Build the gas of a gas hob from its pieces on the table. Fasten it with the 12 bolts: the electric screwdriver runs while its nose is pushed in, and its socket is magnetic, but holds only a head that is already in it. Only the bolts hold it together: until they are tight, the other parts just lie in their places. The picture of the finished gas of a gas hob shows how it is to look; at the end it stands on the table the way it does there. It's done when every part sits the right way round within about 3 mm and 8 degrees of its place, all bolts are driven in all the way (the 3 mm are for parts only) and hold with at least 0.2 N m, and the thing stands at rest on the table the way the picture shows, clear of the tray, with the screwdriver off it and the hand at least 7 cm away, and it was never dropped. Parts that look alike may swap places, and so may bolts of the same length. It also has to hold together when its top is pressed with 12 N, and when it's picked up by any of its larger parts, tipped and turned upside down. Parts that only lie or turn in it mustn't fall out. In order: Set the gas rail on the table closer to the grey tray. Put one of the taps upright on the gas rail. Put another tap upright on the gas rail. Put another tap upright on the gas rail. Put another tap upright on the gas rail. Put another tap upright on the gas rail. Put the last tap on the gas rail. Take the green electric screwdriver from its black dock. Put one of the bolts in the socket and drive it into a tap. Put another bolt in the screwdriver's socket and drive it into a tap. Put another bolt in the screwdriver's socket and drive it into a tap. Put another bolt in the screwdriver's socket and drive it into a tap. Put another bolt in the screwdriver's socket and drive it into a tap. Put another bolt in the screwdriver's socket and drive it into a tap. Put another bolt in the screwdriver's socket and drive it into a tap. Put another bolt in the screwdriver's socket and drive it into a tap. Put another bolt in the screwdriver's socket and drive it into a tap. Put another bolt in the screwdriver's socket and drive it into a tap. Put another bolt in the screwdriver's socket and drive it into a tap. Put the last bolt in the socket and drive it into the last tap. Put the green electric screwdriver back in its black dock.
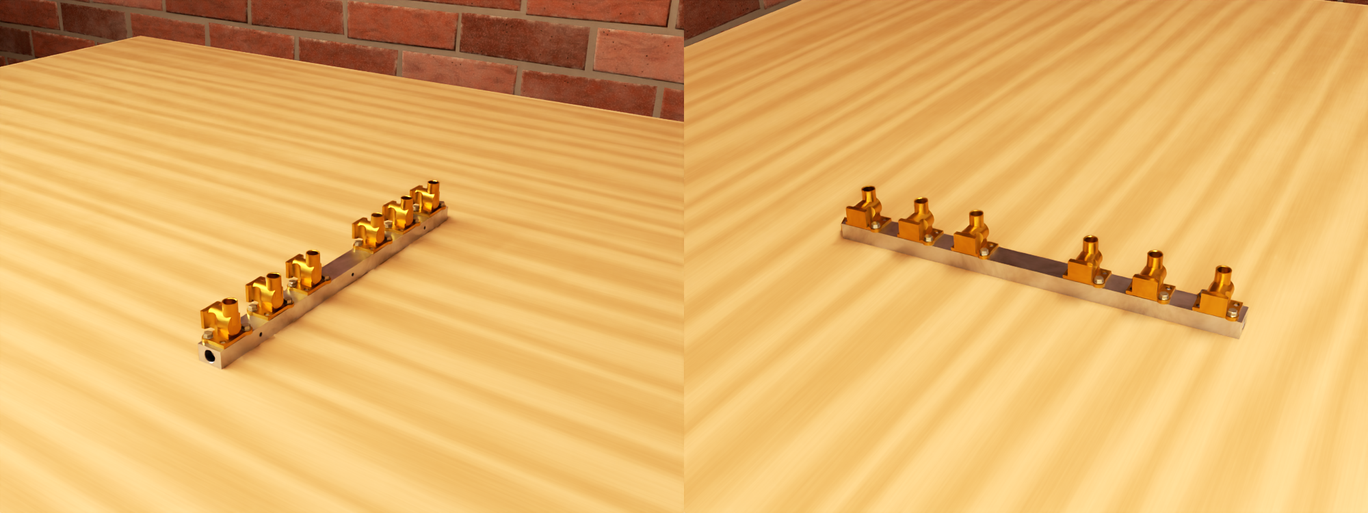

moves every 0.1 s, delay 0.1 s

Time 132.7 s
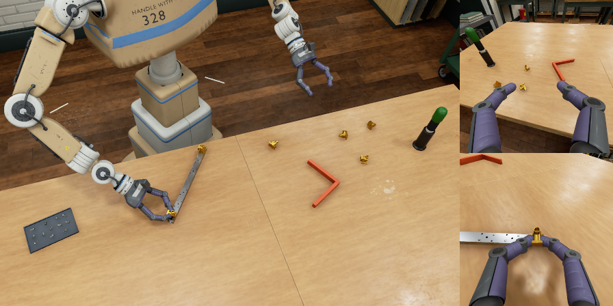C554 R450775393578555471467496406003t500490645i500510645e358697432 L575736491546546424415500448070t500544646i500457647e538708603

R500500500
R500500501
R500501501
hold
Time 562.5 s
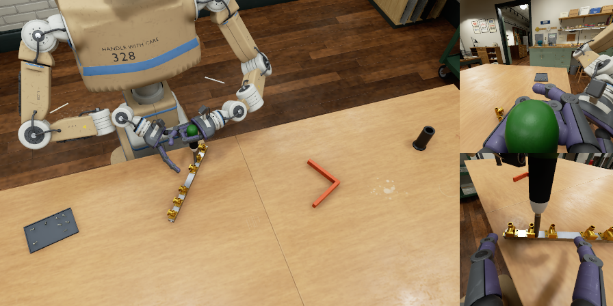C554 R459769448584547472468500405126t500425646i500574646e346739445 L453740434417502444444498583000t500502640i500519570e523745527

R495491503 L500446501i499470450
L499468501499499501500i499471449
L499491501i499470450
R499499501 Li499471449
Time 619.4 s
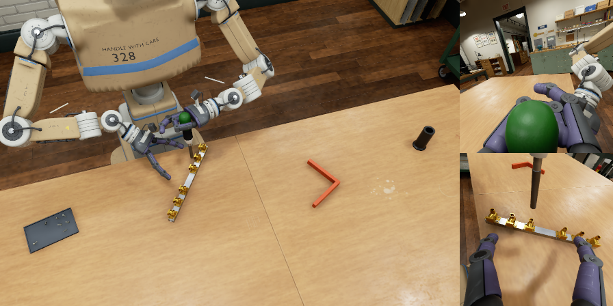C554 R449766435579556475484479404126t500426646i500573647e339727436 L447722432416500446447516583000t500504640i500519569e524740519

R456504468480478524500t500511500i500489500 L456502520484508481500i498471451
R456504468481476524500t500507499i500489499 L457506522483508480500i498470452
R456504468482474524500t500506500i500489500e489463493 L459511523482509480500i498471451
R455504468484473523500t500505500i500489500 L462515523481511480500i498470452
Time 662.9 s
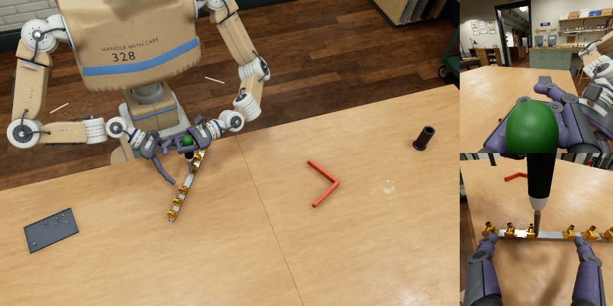C554 R456770437584546472468500405126t500425646i500574647e341735442 L450739423416501446446498584000t500504640i500519568e520741516

L500503502i498470452
Li498471451
Li498470452
L500503501i498471451
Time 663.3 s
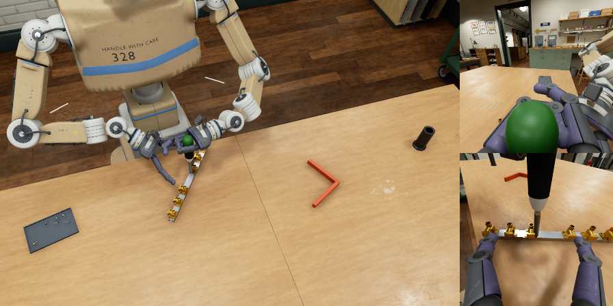C554 R456770437584546472468500405126t500425646i500574647e341735442 L450739423416501446446498584000t500504640i500519568e520741516

Li498470452
L500503502i498471451
L500503502i498470452
Li498471451
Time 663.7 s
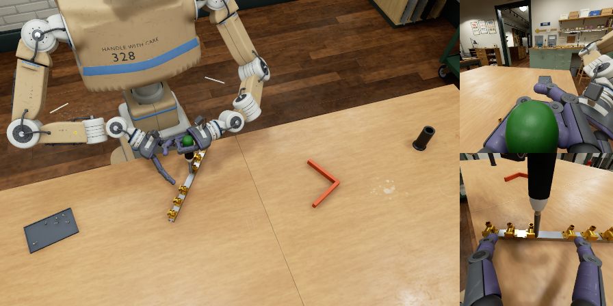C554 R456770437584546472468500405126t500425646i500574647e341735442 L450739423416501446446498584000t500504640i500519568e520741516

Li498470452
Li498471451
Li498470452
Li498471451
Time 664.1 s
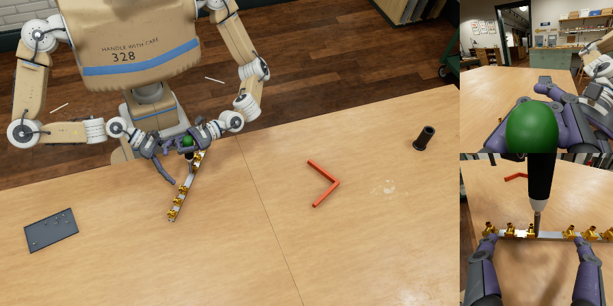C554 R456770437584546472468500405126t500425646i500574647e341735442 L450739423416501446446498584000t500504640i500519568e520741516

Li498470452
Li498471451
Li498470452
Li498471451
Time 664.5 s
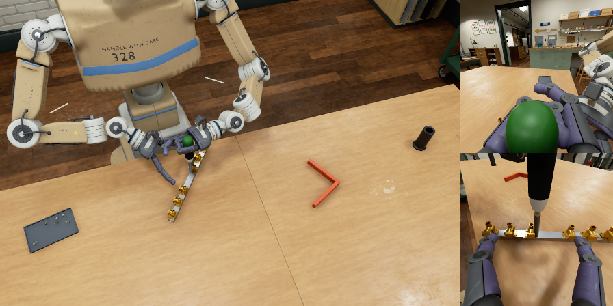C554 R456770437584546472468500405126t500425646i500574647e341735442 L450739423416501446446498584000t500504640i500519568e520741516

Li498470452
Li498471451
Li498470452
Li498471451
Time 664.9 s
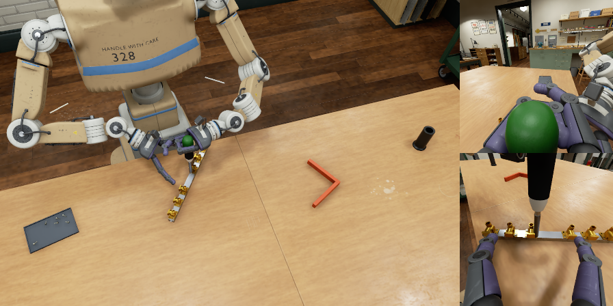C554 R456770437584546472468500405126t500425646i500574647e341735442 L450739423416501445445498584000t500504640i500519568e520741516

Li498470452
Li498471451
Li498470452
Li498471451
R499498501 Li498470452
R496494502 L501502501500497501500i498471451
R494490502 L501493500500496501500i498470452
R493489503 L501465501i498471451e506495498
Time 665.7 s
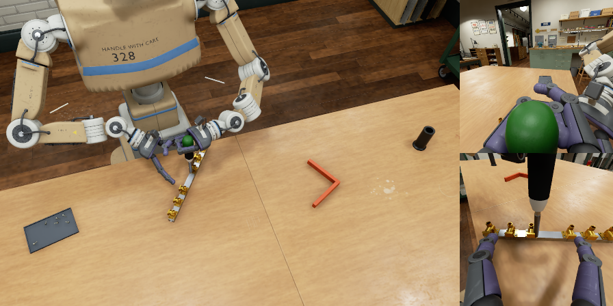C554 R456769437584546472468500405126t500425646i500574647e340735442 L450739423417501445445498583000t500504640i500519568e520742517

R494491503 L501445502i498470452
R496493503 L500456503i498471451
Li498470452
Li498471451
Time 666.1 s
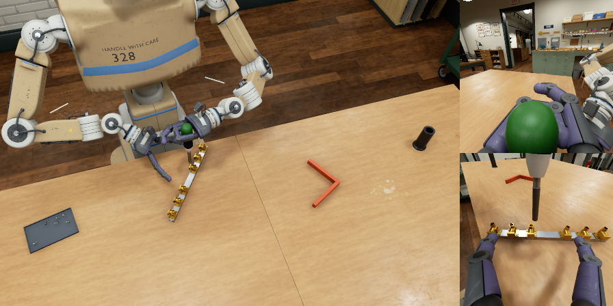C554 R454766437584547472468500405126t500425646i500574647e338734442 L451724423418500443443497582000t500504640i500519568e523739515

Li498470452
R500499501 Li498471451
Li498470452
Li498471451
Li498470452
Li498471451
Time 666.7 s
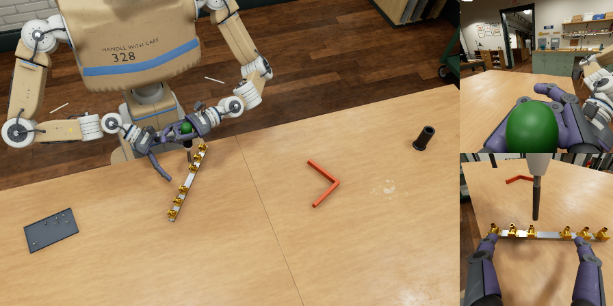C554 R454766437584547472468500405126t500425646i500574647e338734442 L451724423418499443443497582000t500504640i500519568e522739515

Li498470452
Li498471451
Li498470452
Li498471451
Li498470452
Li498471451
Li498470452
Li498471451
Li498470452
Li498471451
Li498470452
Li498471451
Li498470452
Li498471451
Li498470452
Li498471451
Li498470452
Li498471451
Li498470452
Li498471451
Li498470452
Li498471451
Li498470452
Li498471451
Li498470452
Li498471451
Li498470452
Li498471451
Li498470452
Li498471451
Li498470452
R495499498501497499500 L495496503498500498500i498471451
R489498494503493498500 L489494505496501495500i498470452
R478498486507487496500e472471489 L478494510493503490500i498471451
R468498479510482495500t500502500i500497500 L466493516488505485500i498470452
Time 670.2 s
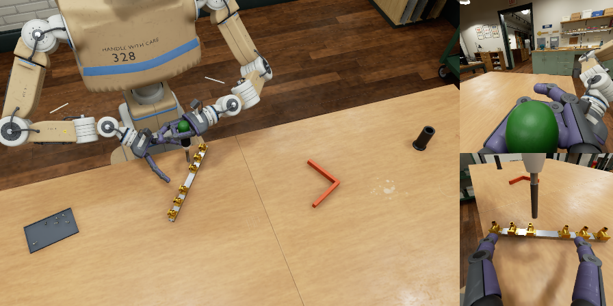C554 R451766436587545479475504403126t500425646i500574647e335731441 L448723424417501444444503583000t500504640i500519568e522739515

R459498475512479495500t500513500i500488500 L458496521484507482500i498471451
R455498473512479497500 L454499525482509479500i498470452
R454499472511481499500t500511500i500489500 L454505528480511478500i498471451
R456499472509483501500t500507500i500490500 L457510529479512478500i498470452
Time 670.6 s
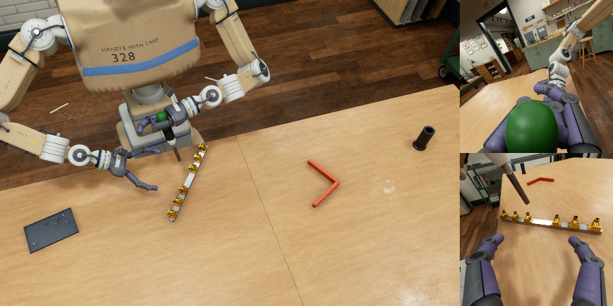C554 R435766426591541510502520402109t500437646i500563647e322718438 L430723433413510451457535583000t500504640i500519568e519738510

R456500472507486504500t500505500i500489500e504478489 L460517530478513479500i498471451
R457501474506489506500t500505500i500489500 L464522530477514479500i498470453
R457501474504491509500t500505500i500490500 L468529531476516479500i498471451
R458502474502492512500t500507500i500489497 L473535530475517480500i498470453
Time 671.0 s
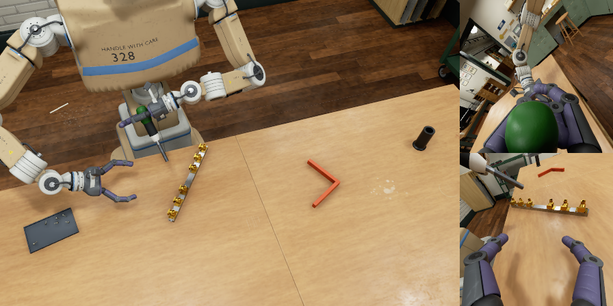C554 R416766416585543530518530406091t500444646i500551647e321709436 L414731445410521463487570571000t500504640i500519568e515737506

R458503474499493516500t500508500i500489493 L480541527475518481500i498471452
R459504475497495519500t500508500i500488488 L486545524475519482500i498470453e498499496
R459505475493496522500t500508497i500488486 L492547520475520483500i498471452
R461506476490497526500t500508495i500489490 L496546515475519484500i498470453
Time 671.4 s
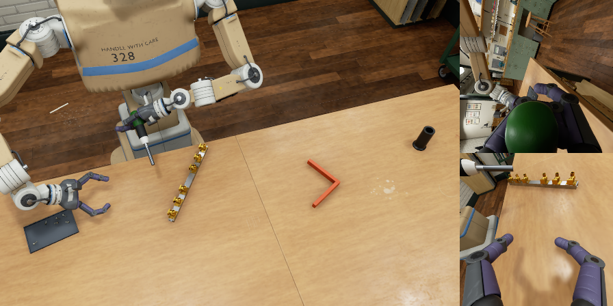C554 R398769405571561535518533407067t500453646i500536638e327700430 L406749456409533477522589540000t500504640i500519568e513738505

R461507477487498531500t500508492i500490495e518469491 L500539510479517487500i498471452
R461509478484500534500t500510489i500491498 L502528507485513491500i498470453e499494494
R462509478481500535500t500511488i500487499 L502515504491508494500i498471452
R465508479480500535500t500509492i500487500 L501504503i498470453
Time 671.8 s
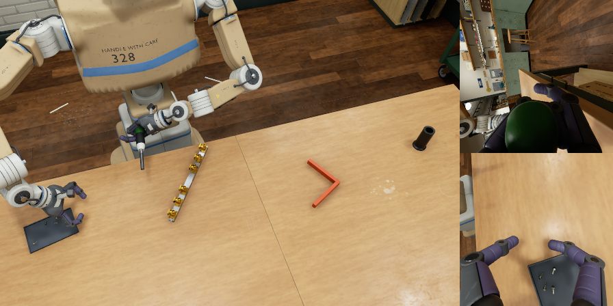C554 R381774395539589522507521403043t500465636i500524631e331688427 L405765460410541486541591509000t500504640i500519568e512737504

R471507484483501530500t500506496i500489500 L501500502i498471452
R480503488486501522500t500505499i500495500 Li498470453
R489501493491500514500t500505500i500497500 Li498471452
R496499498t500507500 L500498501499500499500i498470453
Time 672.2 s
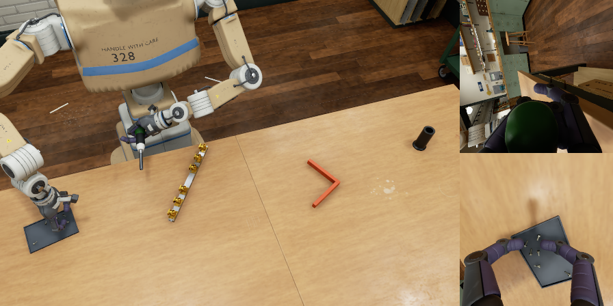C554 R370777388504600502502502400023t500474630i500513631e336683426 L406766460410542487542591507000t500504640i500519568e512736503

Rt500508500i500499499 Li498471452
Rt500505499i500494497 Li498470453
Rt500507496i500488493 Li498471452
Rt500510494i500483490 Li498470453
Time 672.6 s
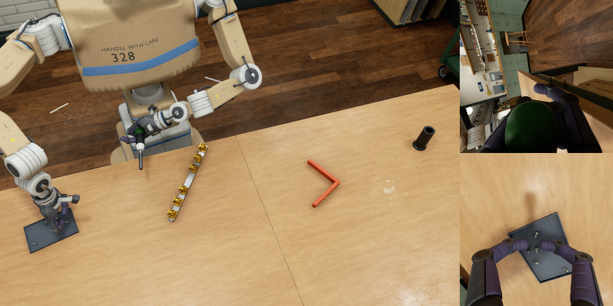C554 R369777388501600501503501400012t500481630i500510629e337683425 L405766460411543487542590506000t500504640i500519568e512736503

Ri500487492 Li498471452
Rt500506499i500495498 Li498470453
Rt500500504i500511506 Li498471452
Ri500511506 Li498470453
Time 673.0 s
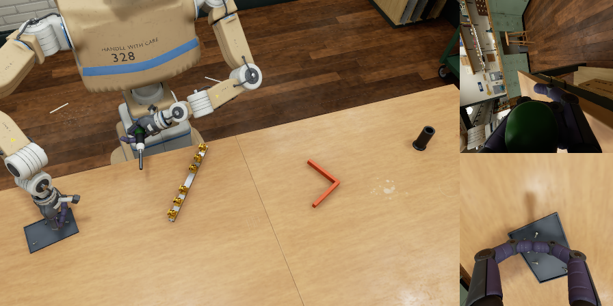C554 R369777388501600501503501400000t500488627i500501625e338683425 L405766460411543487542590506000t500504640i500519568e512736503

Li498471452
Li498470453
Li498471452
Li498470453
Li498471452
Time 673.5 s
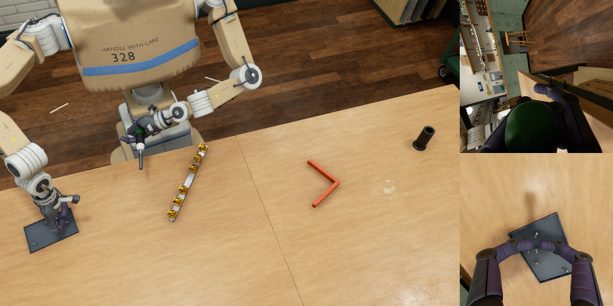C554 R369777388501600501503501400008t500487630i500511630e338683425 L405766460411543487542590506000t500504640i500519568e512736503

Li498470453
Li498471452
Li498470453
Li498471452
Li498470453
Li498471452
Li498470453
Li498471452
Li498470453
Li498471452
Li498470453
Li498471452
Li498470453
Li498471452
Li498470453
Li498471452
Li498470453
Li498471452
Li498470453
Li498471452
Li498470453
Li498471452
Li498470453
Li498471452
R501500501 Li498470453
R501503501 Li498471452
R501506502 Li498470453
R502507502 Li498471452
R502507502 Li498470453
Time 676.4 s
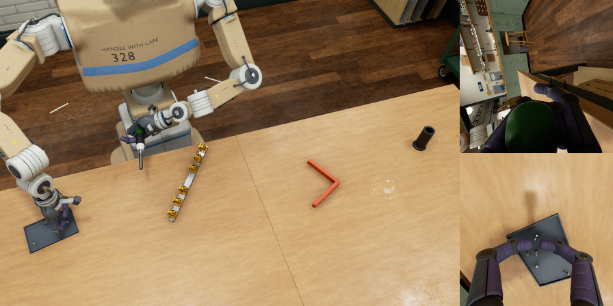C554 R369779388501600501503501400008t500487630i500511630e338684425 L405766460411543487542590506000t500504640i500519568e512736503

R501506501 Li498471452
R500504501 Li498470453
R500502501 Li498471452
R500501502 Li498470453
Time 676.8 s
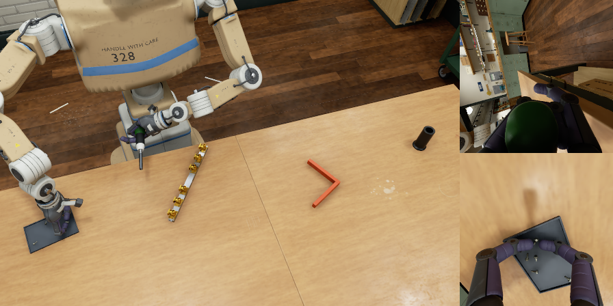C554 R370782388501600501503501400008t500487630i500511630e339686425 L405766460411543487542590506000t500504640i500519568e512736503

Li498471452
Ri500501501 Li498470453
Rt500500501 Li498471452
Li498470453
Li498471452
Ri500501501 Li498470453
Rt500502501i500499501 Li498471452
Rt500501499i500498499 Li498470453
Rt500503499i500495498 Li498471452
Rt500504497i500492496 Li498470453
Rt500504498 Li498471452
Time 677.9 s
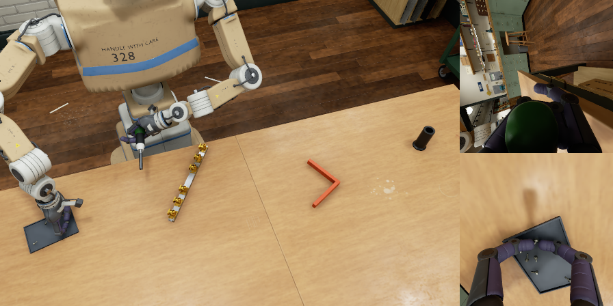C554 R370782388501600500503500400004t500489629i500510629e339686425 L405766460411543487542590506000t500504640i500519568e512736503

R500499502t500503499i500496498 Li498470453
R500499502t500500501i500501501 Li498471452
R500500501t500499502 Li498470453
Ri500502502 Li498471452
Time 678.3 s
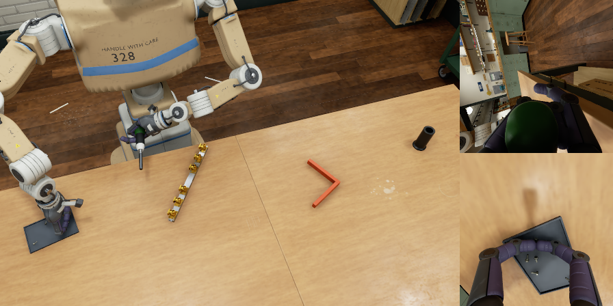C554 R370783388501600500503500400000t500492628i500506628e339686425 L405765460411543487542590506000t500504640i500519568e512736503

Rt500498502i500503502 Li498470453
Li498471452
Rt500500501i500499500 Li498470453
Rt500502500i500497499 Li498471452
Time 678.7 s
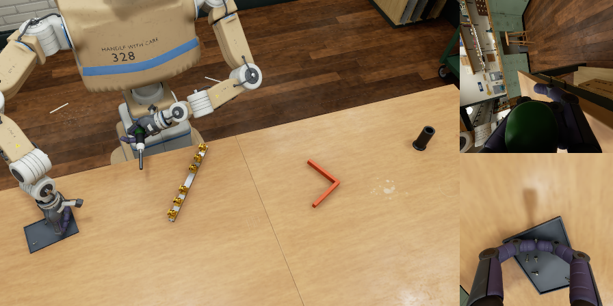C554 R370783388501600501503501400000t500491628i500507628e339686425 L405766460411543487542590506000t500504640i500519568e512736503

Ri500496499 Li498470453
Rt500502500 Li498471452
Rt500503499i500496498 Li498470453
Ri500495498 Li498471452
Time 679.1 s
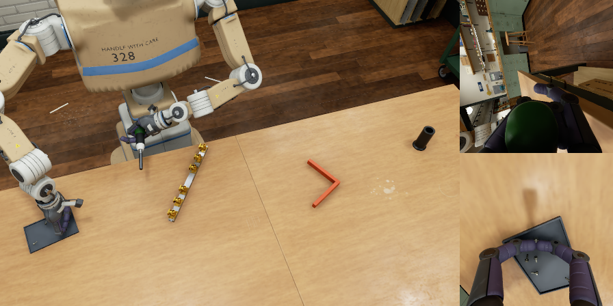C554 R370783388501600501503501400000t500492628i500506628e339686425 L405766460411543487542590506000t500504640i500519568e512736503

Li498470453
Li498471452
Li498470453
Re496532502 Li498471452
Li498470453
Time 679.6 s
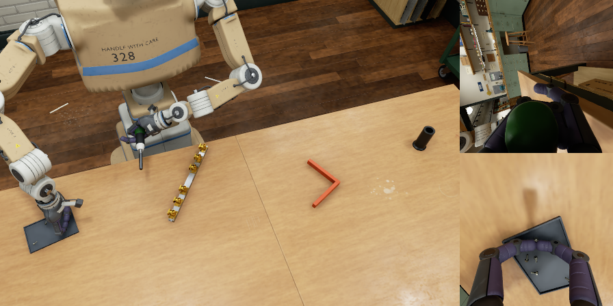C554 R370783388501600501503500400000t500492628i500506628e339686425 L405766460411543487542590506000t500504640i500519568e512736503

Rt500504499 Li498471452
Ri500494497 Li498470453
Li498471452
Li498470453
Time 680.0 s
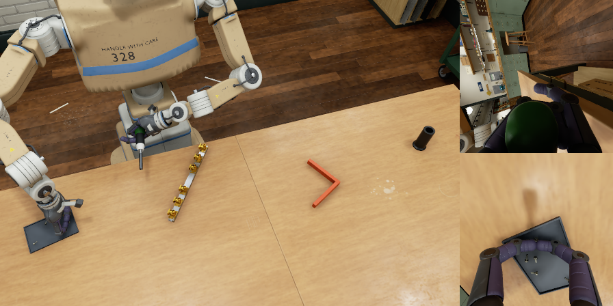C554 R370783388501600501503500400000t500492628i500506629e337694426 L405766460411543487542590506000t500504640i500519568e512736503

Li498471452
R500499502t500505497i500491495 Li498470453
R500495502t500507496i500489493 Li498471452
R500492502 Li498470453
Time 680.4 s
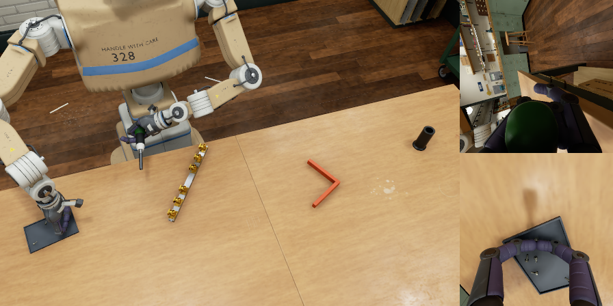C554 R370782388501600501503501400000t500493628i500506629e337694426 L405766460411543487542590506000t500504640i500519568e512736503

R501489502i500488493e503491499 Li498471452
R505487503500497500500 Li498470453
R513484506500490500500e509485497 Li498471452
R523483509500481500500e515482496 Li498470453
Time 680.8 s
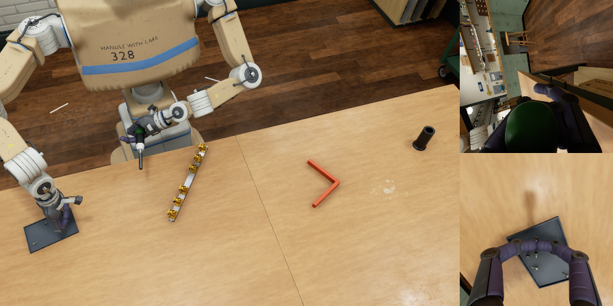C554 R371779388501600501506501400000t500493629i500506629e337691426 L405765460411543487542590506000t500504640i500519568e512735504

R535482513500473500500i500488492e524478495 Li498471452
R545482516500466500500e533476496 Li498470453
R548484518500462500500 Li498471452
R548484517500461500500 Li498470453
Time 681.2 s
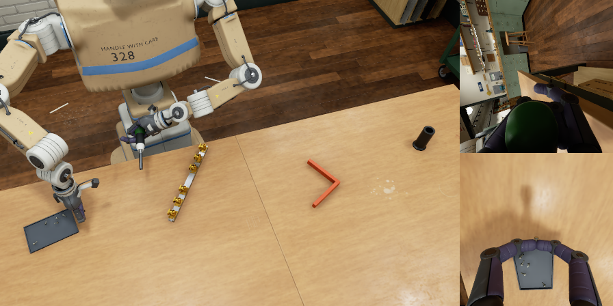C554 R386772393501600501545500411000t500493629i500506630e345682424 L405766460411543487542590506000t500504640i500519568e512736504

R548484517500461500500e542486501 Li498471452
R550483517500461500500 Li498470453e500500499
R550483518500461500500e546487507 Li498471452
R549486518501461500500 Li498470453
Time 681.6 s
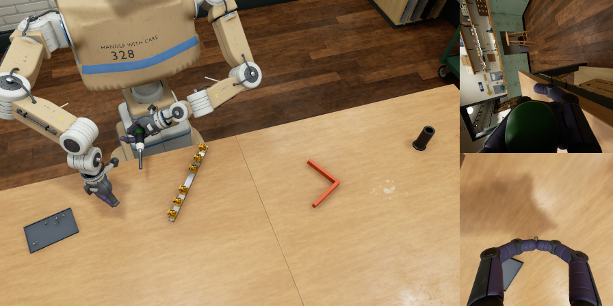C554 R406766399500600501585500448000t500493629i500506630e361676424 L405766460411543487542590506000t500504640i500519568e511734504

R550482516500461499500 Li498471452
R544487517500465500500 Li498470453
R536488517500470500500 Li498471452
R525491515500479500500 Li498470453
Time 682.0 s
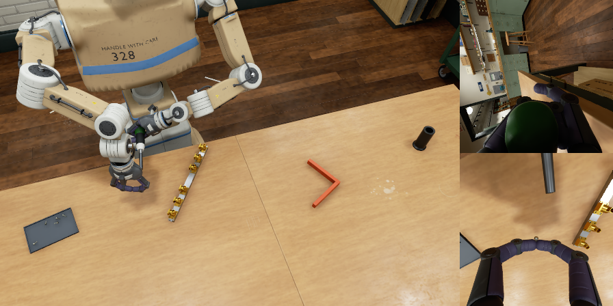C554 R425760406499600501600501499000t500493629i500506630e379671429 L406765460411543487542590506000t500504640i500519568e512736504

R513494511500489499500 Li498471452
R505497508500495499500 L500498499i498470453
L501498495i498471452
L502498489i498470453
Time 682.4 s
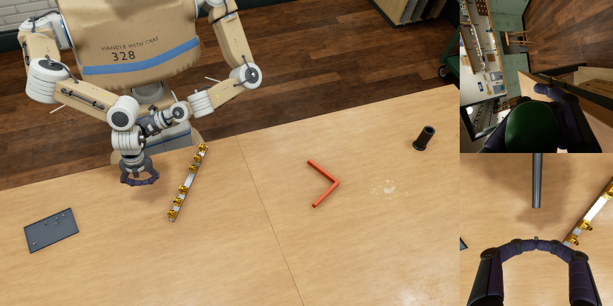C554 R431759409500600501599500514000t500493629i500506630e384670431 L406765459410543487542590506000t500504640i500519568e512735504

L503498483i498471452
L503498482i498470453
L502498484i498471452
Rt500507496 L502498490i498470453
